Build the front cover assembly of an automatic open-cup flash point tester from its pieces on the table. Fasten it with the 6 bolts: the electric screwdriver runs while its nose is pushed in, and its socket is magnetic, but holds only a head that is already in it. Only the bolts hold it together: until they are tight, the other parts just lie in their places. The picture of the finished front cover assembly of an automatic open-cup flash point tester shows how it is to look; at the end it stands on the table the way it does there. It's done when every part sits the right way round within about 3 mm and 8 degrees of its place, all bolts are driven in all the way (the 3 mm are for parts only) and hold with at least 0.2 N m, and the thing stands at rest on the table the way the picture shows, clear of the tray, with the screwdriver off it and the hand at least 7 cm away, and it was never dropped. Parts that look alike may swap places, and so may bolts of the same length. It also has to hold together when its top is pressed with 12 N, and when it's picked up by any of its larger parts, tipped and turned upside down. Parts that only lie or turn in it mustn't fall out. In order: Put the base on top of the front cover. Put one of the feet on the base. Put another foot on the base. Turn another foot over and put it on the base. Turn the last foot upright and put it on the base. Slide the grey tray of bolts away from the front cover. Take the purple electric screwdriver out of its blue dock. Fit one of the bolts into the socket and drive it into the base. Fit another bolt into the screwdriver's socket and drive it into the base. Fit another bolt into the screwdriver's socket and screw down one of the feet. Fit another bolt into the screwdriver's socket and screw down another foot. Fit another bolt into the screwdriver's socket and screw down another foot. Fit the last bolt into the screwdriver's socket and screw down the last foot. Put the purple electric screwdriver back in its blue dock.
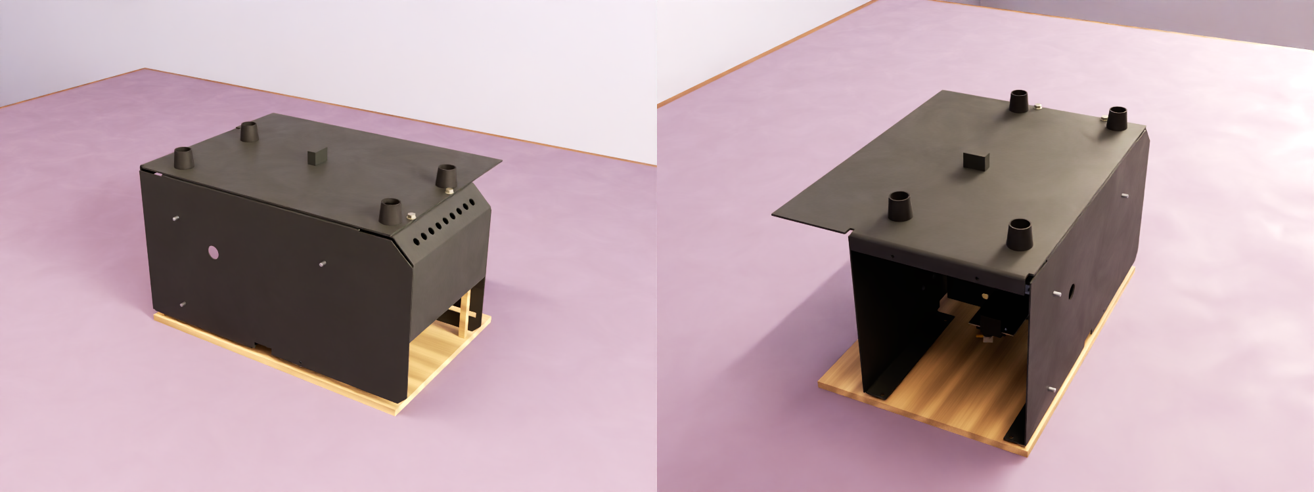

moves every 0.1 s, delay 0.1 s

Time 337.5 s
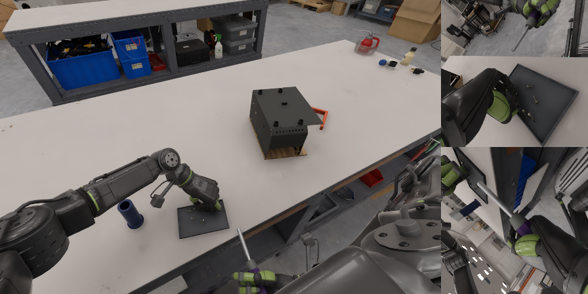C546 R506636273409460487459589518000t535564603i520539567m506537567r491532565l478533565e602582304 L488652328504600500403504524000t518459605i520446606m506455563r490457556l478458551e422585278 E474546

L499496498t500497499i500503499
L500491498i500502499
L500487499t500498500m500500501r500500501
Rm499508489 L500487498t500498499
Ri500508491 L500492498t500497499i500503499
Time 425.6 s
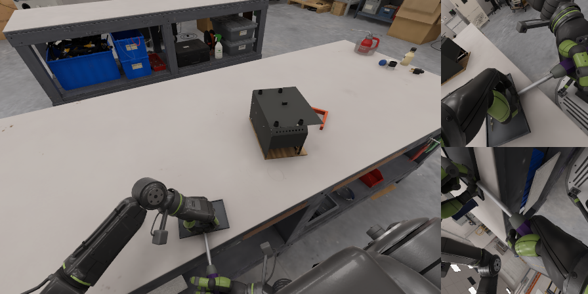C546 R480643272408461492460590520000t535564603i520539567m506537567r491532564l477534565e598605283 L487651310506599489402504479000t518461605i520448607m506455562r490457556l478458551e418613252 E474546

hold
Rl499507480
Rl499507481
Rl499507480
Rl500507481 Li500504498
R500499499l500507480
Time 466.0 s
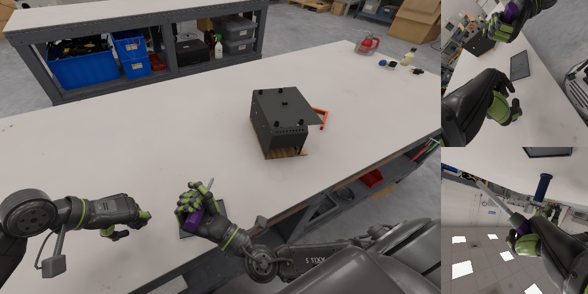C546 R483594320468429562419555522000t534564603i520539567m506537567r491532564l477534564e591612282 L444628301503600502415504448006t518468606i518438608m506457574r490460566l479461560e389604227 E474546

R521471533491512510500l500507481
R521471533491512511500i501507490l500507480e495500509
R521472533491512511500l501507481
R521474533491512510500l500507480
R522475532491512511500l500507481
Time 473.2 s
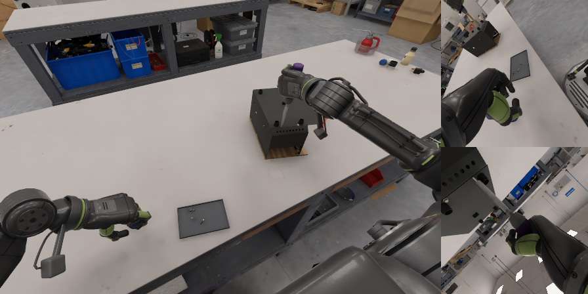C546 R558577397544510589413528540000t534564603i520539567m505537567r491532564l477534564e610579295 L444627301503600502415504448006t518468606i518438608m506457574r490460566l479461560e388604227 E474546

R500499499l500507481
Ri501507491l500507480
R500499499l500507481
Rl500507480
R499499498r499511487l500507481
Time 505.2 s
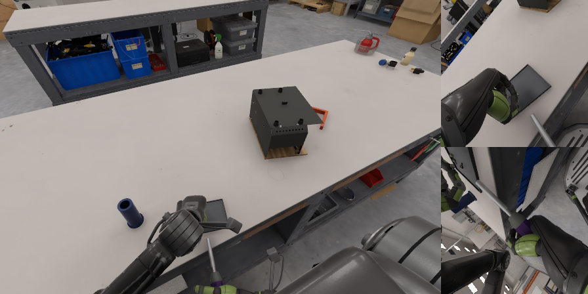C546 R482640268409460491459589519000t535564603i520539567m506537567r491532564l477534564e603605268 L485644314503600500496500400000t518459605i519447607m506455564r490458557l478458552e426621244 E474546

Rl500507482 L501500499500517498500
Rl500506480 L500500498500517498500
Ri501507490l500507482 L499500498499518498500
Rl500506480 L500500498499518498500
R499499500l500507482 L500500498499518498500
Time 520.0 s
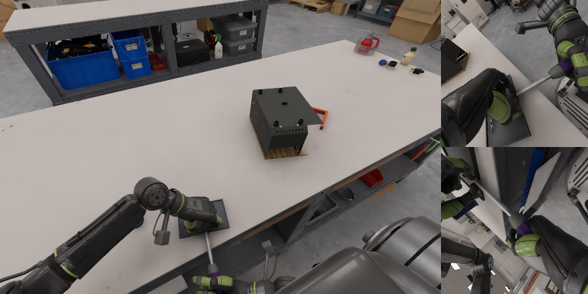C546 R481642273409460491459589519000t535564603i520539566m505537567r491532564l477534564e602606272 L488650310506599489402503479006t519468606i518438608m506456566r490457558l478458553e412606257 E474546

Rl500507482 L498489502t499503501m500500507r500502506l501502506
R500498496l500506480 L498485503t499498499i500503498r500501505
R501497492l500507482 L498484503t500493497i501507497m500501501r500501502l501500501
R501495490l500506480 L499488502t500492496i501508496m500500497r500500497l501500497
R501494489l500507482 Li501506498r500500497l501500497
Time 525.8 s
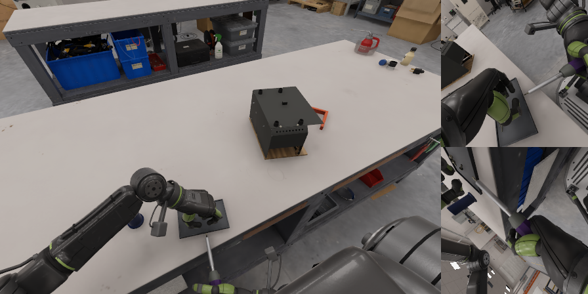C546 R482640268409460491459589519000t535564603i520539566m505537567r491532564l477534564e603605268 L487644312506599489402503479005t518467606i518438608m507457574r490459566l479461559e411604259 E474546

Rl501507482
Rl500506480
Rl500507482
Rl500506480
Rl500507482
Rl500506480
Rl501507482
Rl500506480
Ri501507491l501507482
Rl500506480
Rl501507482
Rl500506480
Rl500507482
Rl500506480
Rl500507482
Rr499511487l500506480
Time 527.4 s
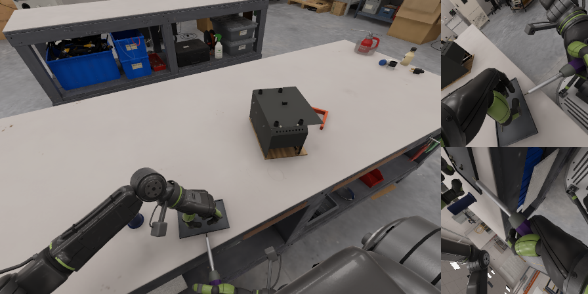C546 R482640268409460491459589519000t535564603i520539566m505537567r491532564l477534564e603605268 L487644312506599489402503479005t518467606i518438608m507457574r490459566l479461559e411604259 E474546

Rl500507482
Rl500506480
Rl501507482
Rl500506480
Rl501507482
Rl500506480
Rl501507482
Rl500506480
Rl500507482
Rl500506480
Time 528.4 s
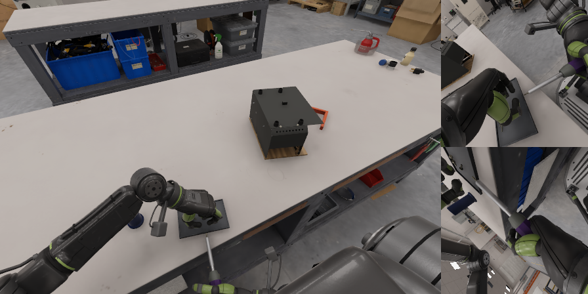C546 R482640268409460491459589519000t535564603i520539566m505537567r491532564l477534564e603605268 L487644312506599489402503479005t518467606i518438608m507457574r490459566l479461559e411604259 E474546

Rl500507482
Rl500506480
Rl500507482
Rl500506480
Rl501507482
Rl500506480
Rl501507482
Rl500506480
Rl500507482
Rl500506480
Rl500507482
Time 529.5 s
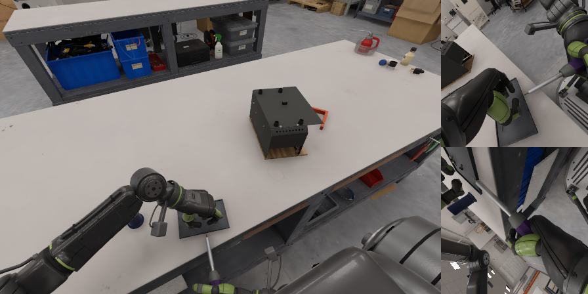C546 R482640268409460491459589519000t535564603i520539566m505537567r491532564l477534564e603605268 L487644312506599489402503479005t518467606i518438608m507457574r490459566l479461559e411604259 E474546

Rr498510487l500506480
Rl501507482
Rl500506480
Rl501507482
Rl500506480
Rl501507482
Rl500506480
Rl500507482
Rl500506480
Ri500508491l500507482
Rl500506480
Rl500507482
Rl500506480
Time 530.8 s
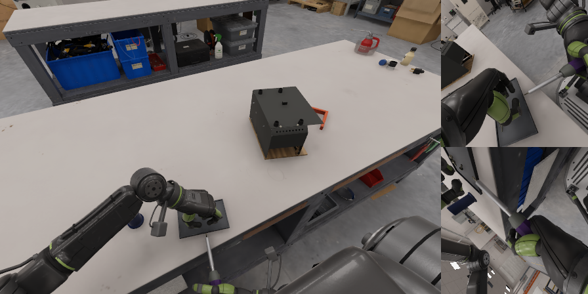C546 R482640268409460491459589519000t535564603i520539567m505537567r491532564l477534564e603605268 L487644312506599489402503479005t518467606i518438608m507457574r490459566l479461559e411604259 E474546

Rl501507482
Rl500506480
Rl501507482
Rl500506480
Rl501507482
Rl500506480
Rl501507482
Rl500506480
Rl500507482
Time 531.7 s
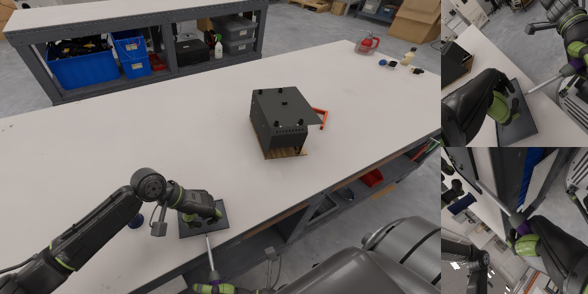C546 R482640268409460491459589519000t535564603i520539567m505537567r491532564l477534564e603605268 L487644312506599489402503479005t518467606i518438608m507457574r490459566l479461559e411604259 E474546

Rl500506480
Ri501507491l501507482
Rl500506480
Rl501507482
Rl500506480
Rl500507482
Rl500506480
Rr499511488l500507482
Rl500506480
Rl501507482
Rl500506480
Rl501507482
Rl500506480
Rl500507482
Rl500506480
Rl500507482
Ri501507490l500506480
Rl501507482
Rl500506480
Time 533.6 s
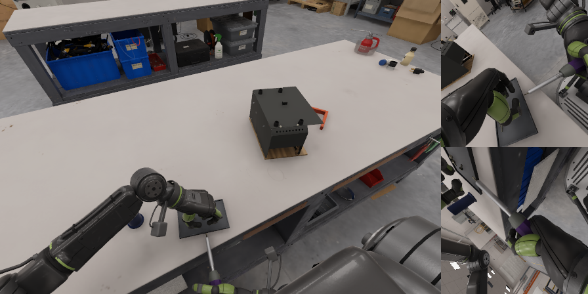C546 R482640268409460491459589519000t535564603i520539566m505537567r491532564l477534564e603605268 L487644312506599489402503479005t518467606i518438608m507457574r490459566l479461559e411604259 E474546

Rr498510487l501507482
Rl500506480
Rl500507482
Rl500506480
Rl500507482
Rl500506480
Ri500508491l501507482
Rl500506480
Rl501507482
Rl500506480 L494497498500499500500
Rl501507482 L484493496501496500500
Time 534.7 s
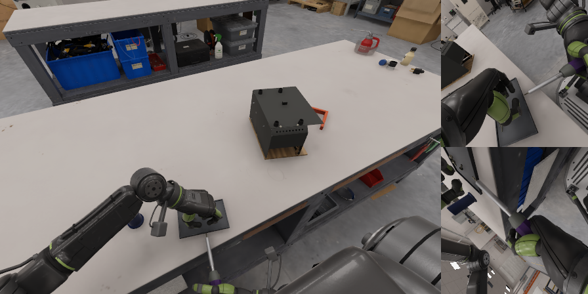C546 R482640268409460491459589519000t535564603i520539566m505537567r491532564l477534564e603605268 L487644312506599489402503479005t518467606i518438608m507457574r490459566l479461559e411604259 E474546

Rl500506480 L471488493502493500500
Rl500507482 L460484491503491501500e466492477
R497496502499501501500l500506480 L455482489504490501500
R494489507497503504500l500507482 L454482489504489501500
R490481514495506507500r499511487l500506480 L454483489503489502500
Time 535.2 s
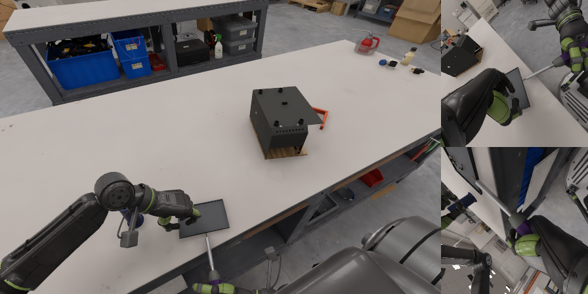C546 R481639269409459493458589518000t535564603i520539566m505537567r491532564l477534564e603606269 L468636308506600496407504464005t518467606i518438608m507457574r490459566l479461559e393599245 E474546

R485476522493508510500l501507482 L454483488503489502500
R484472526492509512500l500506480 L458484489503491501500
R485470527491510512500l501507482 L467488491502493501500
R489469528491510512500l500506480 L479492494501495501500
R493468529491510513500l500507482 L491496498
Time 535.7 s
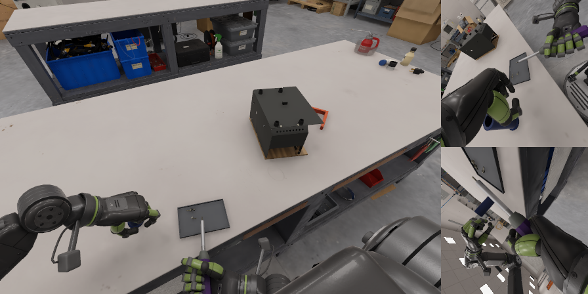C546 R475626281419443511444582514000t535564603i520539566m505537567r491532564l477534564e599610267 L448628303504600502414504449005t518467606i518438608m507457574r490459566l479461559e383594231 E474546

R499467532492510513500l500506480
R505468535492510512500i501507491l500507482e496505492
R510469536492510511500l500506480
R513470536492510510500l501507482
R516469536492511510500l500506480 L500499499
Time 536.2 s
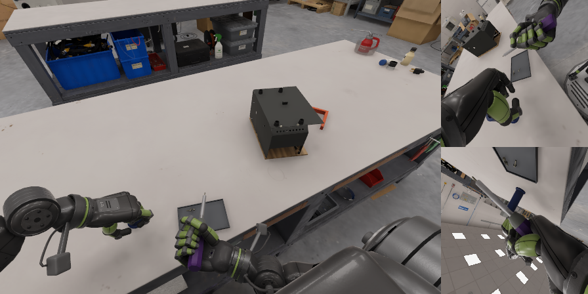C546 R477606303441429537428567514000t535564603i520539566m505537567r491532564l477534564e595614263 L445627302503600502415504448005t518467606i518438608m507457574r490459566l479461559e382593230 E474546

R519469535492511510500l501507482
R521470534493510509500l500506480
R522471534494509509500l500507482
R521474532494508508500l500506480
R518479526495507506500l500507482
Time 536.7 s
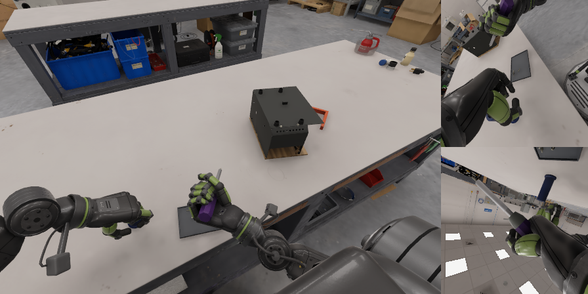C546 R488592321461426555420557520000t535564603i520539566m505537567r491532564l477534564e593616256 L445627302503600502415504448005t518467606i518438608m507457574r490459566l479461559e381593230 E474546

R515481520496506506500l500506480e454519454
R515482519496505506500l500507482e443519457
R520483525494507506500l500506480e442516471
R526481531493509508500l501507482e449514490
R529480535493509509500l500506480e457512507
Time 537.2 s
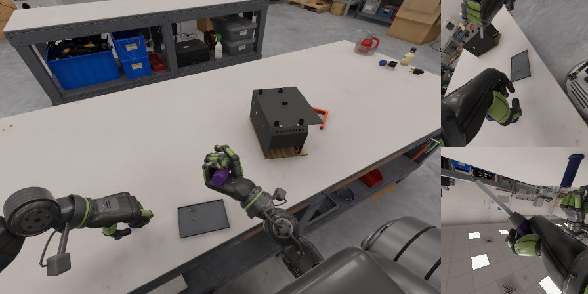C546 R500580337479428566416548526000t535564603i520539566m505537567r491532564l477534564e564627238 L445628302503600502415504448005t518467606i518438608m507457574r490459566l479461559e382593230 E474546

R530480535493509509500l501507482e462511517
R532481533491509509500l500506480e467510522
R534483531489509509500l501507482e473508527
R537485531487508509500r498510488l500506480e480506533
R538487531486508509500l500507482e483503539
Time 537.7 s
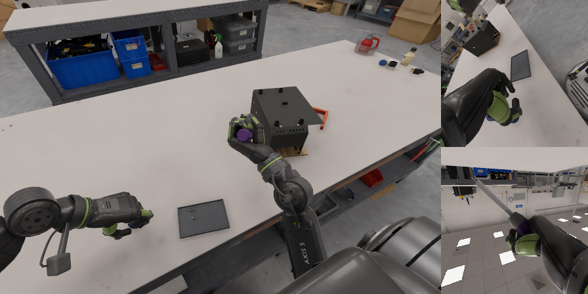C546 R518571356502438579414538533000t535564603i520539566m505537567r491532564l477534564e550631251 L445628302503600502415504448005t518467606i518438608m507457574r490459566l479461559e382593229 E474546

R539489530485508509500l500506480
R540490528485507509500l500507482e487499545
R542492526486507509500l500506480e511496545
R544493525486507508500l500507482e534492542
R545494526486508508500l500506480e537487540
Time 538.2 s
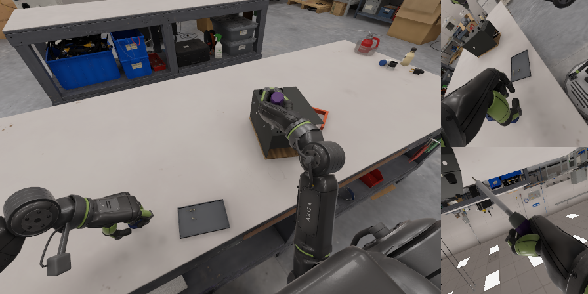C546 R539568371520461590412533535000t535564603i520539566m505537567r491532564l477534564e548631270 L445628302503600502415504448005t518467606i518438608m507457574r490459566l479461559e382593229 E474546

R545495526486508508500l501507482
R543496526486507509500i500508491l500506480e523483538
R541496525486507509500l501507482
R541495525486507508500l500506480
R539495526486507508500l501507482
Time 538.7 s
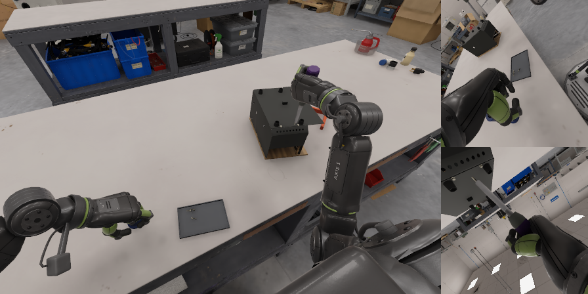C546 R564567386537489592412529538000t535564603i520539566m505537567r491532564l477534564e564622291 L445628302503600502415504448005t518467606i518438608m507457574r490459566l479461559e381593229 E474546

R527496528489505506500l500506480
R514499527493503504500l500507482
R503505518496502502500l500506480
R498510507l500507482
R497507501l500506480
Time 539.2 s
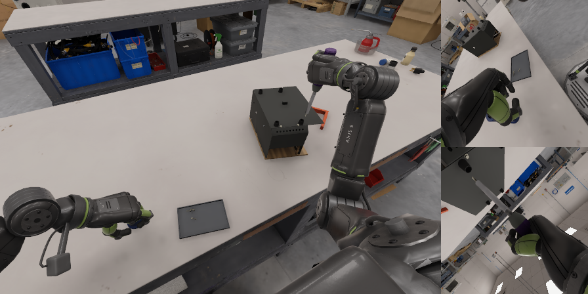C546 R577568400545509589413527541000t535564603i520539566m505537567r491532564l477534564e568612304 L445628302503600502415504448005t518467606i518438608m507457574r490459566l479461559e381593229 E474546

R498501499l501507482
Rl500506480
Ri501508491l501507482
Rr499511488l500506480
Rl501507482
Rl500506480
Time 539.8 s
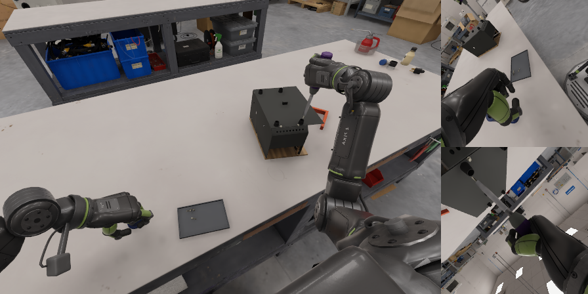C546 R576571401545509589413527541000t535564603i520539566m505537567r491532564l477534564e567613303 L445628302503600502415504448005t518467606i518438608m507457574r490459566l479461559e381593229 E474546

Rm500509491l500507482
Rl500506480
Rl500507482
Rl500506480
Rl500507482
Rl500506480
Rl501507482
Rl500506480
Rr498511488l501507482
Rl501506481
R499499497l501506482
R498500495l501506481
R497502495l501505482
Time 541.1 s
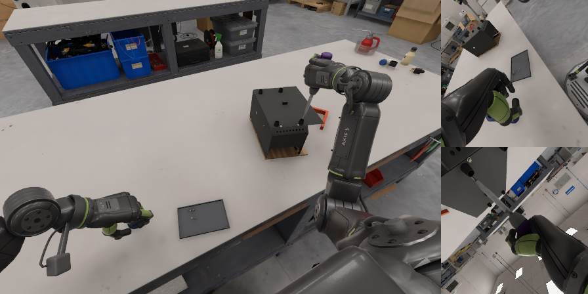C546 R576571401545509589413527541000t535564603i520539566m506537567r491532564l477535564e567614303 L445628302503600502415504448005t518467606i518438608m507457574r490459566l479461559e381593229 E474546

R498503497l501504481
R499502498l501505482
R500502499l501505481
R499502499m499508490l501505482
Rl501505481
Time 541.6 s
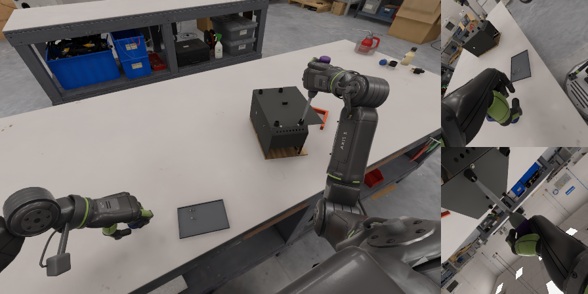C546 R576573400545509589413527541000t535564603i520539566m506537567r491532564l477534564e566615301 L445628302503600502415504448005t518467606i518438608m507457574r490459566l479461559e381593229 E474546

Rl501505482
R500498498l501504481
R499499498l501505482
R499500498l501505481
Rl501505482
R500499498l501504481
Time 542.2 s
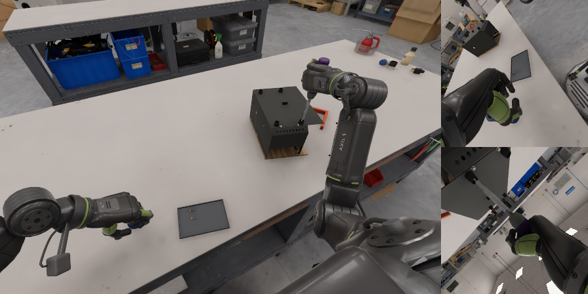C546 R575574400545509589413527541000t535564603i520539566m505537567r491532564l477534564e566616301 L445628302503600502415504448005t518467606i518438608m507457574r490459566l479461559e381593229 E474546

R499500498l501505482
R499500499l501505481
R500498499l501505482
hold
Rm500509490
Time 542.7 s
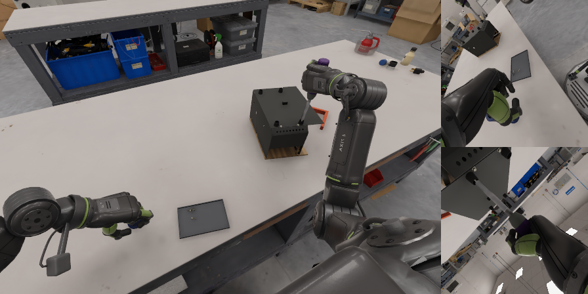C546 R575575400545509589413527541000t535564603i520539566m505537567r491532564l477534564e566616301 L445628302503600502415504448005t518467606i518438608m507457574r490459566l479461559e381593229 E474546

hold
hold
hold
hold
hold
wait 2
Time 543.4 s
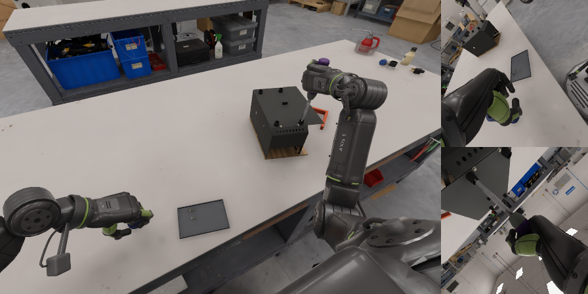C546 R575574400545509589413527541000t535564603i520539566m506537567r491532564l477534564e566616301 L445628302503600502415504448005t518467606i518438608m507457574r490459566l479461559e381593229 E474546

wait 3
R499498499
R500497500
R500498500
R500500499
hold
R499498498
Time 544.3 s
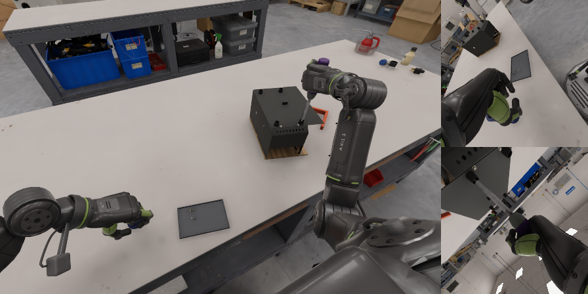C546 R576575401545509589413527541000t535564603i520539566m506537567r491532564l477534564e566616301 L445628302503600502415504448005t518467606i518438608m507457574r490459566l479461559e381593229 E474546

R499498498
R500499498
hold
R500499499
hold
R500499499
R499499499
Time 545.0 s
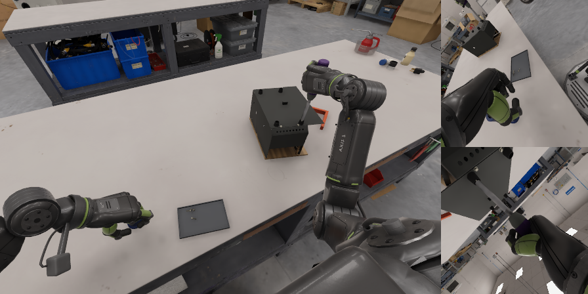C546 R576575401545509589413527541000t535564603i520539566m506537567r491532564l477534564e566616300 L445628302503600502415504448005t518467606i518438608m507457574r490459566l479461559e381593229 E474546

hold
R498499498
R499499498
R500499498
hold
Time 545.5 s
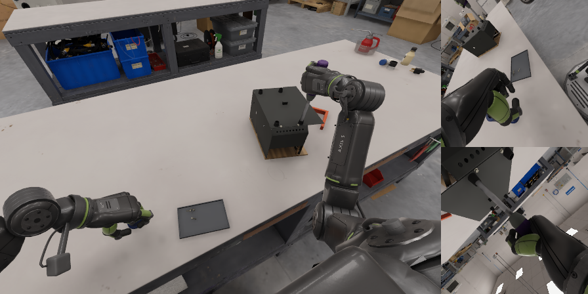C546 R575576401545509589413527541000t535564603i520539566m506537567r491532564l477534564e565616300 L445628302503600502415504448005t518467606i518438608m507457574r490459566l479461559e381593229 E474546

R500499498m499509491
R500499498
R500499499
hold
R499499500
hold
Rm500509490
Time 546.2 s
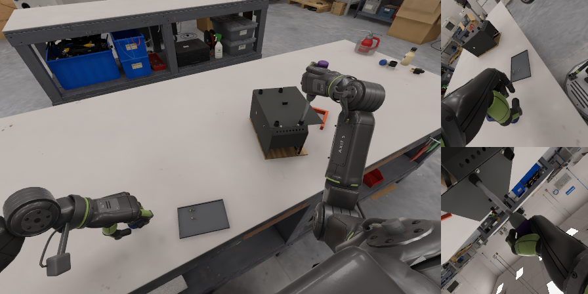C546 R575576401545509589413527541000t535564603i520539566m505537567r491532564l477534564e566616300 L445628302503600502415504448005t518467606i518438608m507457574r490459566l479461559e381593229 E474546

R499498497
Rr499511488
R500499498
hold
R501499499
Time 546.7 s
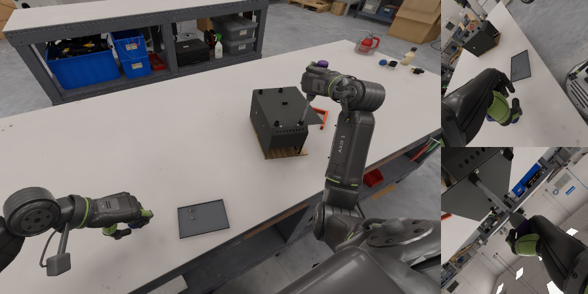C546 R575576401545509589413527541000t535564603i520539566m505537567r491532564l477534564e566616300 L445628302503600502415504448005t518467606i518438608m507457574r490459566l479461559e381593229 E474546

hold
R501499499
R500499499
hold
R499498499
